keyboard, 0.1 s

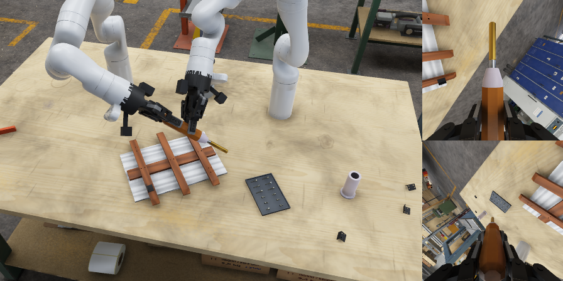R -107 710 776, 80 60 -2, -45 62 64, 34. L -58 736 786, -17 64 -75, 45 -63 -63, 30. Camera 1014, 0 71 70, 100 0 0

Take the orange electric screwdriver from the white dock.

R> d1 x34 L> x30
